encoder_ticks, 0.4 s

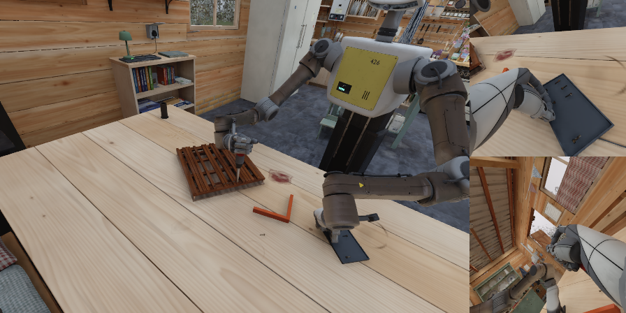R joints 38 13 -12 64 133 -66 -12, 659 25 232, -49 85 20, 84 40 36, 0, tips 25 82 121, 26 85 102, 6 45 77, -12 37 71. L joints 43 46 -48 81 92 -99 -79, 547 325 6, -19 30 -94, 53 83 16, 0, tips 19 -45 122, 20 -57 123, 7 -48 69, -11 -46 61. Torso joints 728. Base. Camera 1104 475 605, -50 -65 -57, -83 55 9
2484,2200,1911,2775,3558,1299,1912,0,25,82,121,26,85,102,6,45,77,-12,37,71,2542,2571,1498,2971,3094,917,1152,0,19,-45,122,20,-57,123,7,-48,69,-11,-46,61,728,0,0,2048

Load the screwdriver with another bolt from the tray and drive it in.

2483,2196,1915,2761,3562,1293,1909,0,28,96,109,25,78,100,6,46,73,-13,40,67,2543,2570,1497,2969,3094,917,1151,0,17,-40,122,19,-63,123,7,-48,69,-11,-45,62,728,0,0,2048
